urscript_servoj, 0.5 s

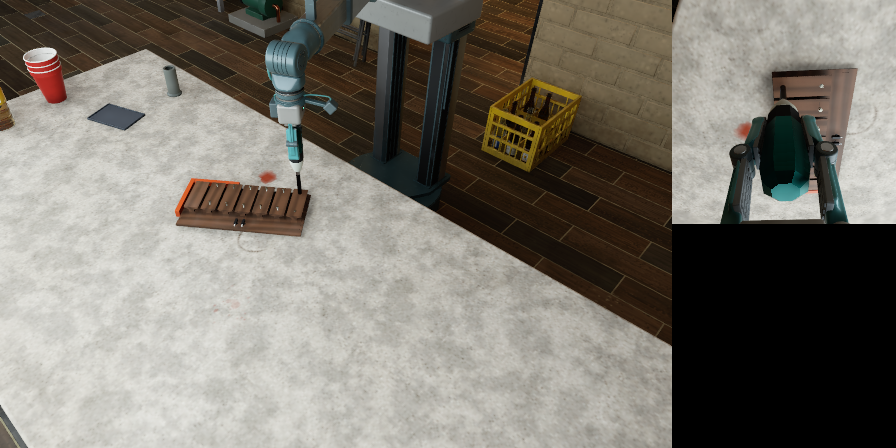R joints -22 88 146 146 2 -88 75, 746 284 163, -1 3 -100, 80 60 1, 33. Torso joints 685. Base. Camera 1465 1122 936, -52 -51 -68, -70 72 0
servoj([-0.3787, 1.5380, 0.146, 0.146, 0.0321, -1.5335, 1.3076])
rq_move(167)
set_torso([0.685])
set_base([0.000, 0.000, 0.0000])

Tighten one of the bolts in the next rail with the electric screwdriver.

servoj([-0.2330, 1.5112, 0.178, 0.178, 0.3351, -1.7037, 1.1773])
rq_move(215)
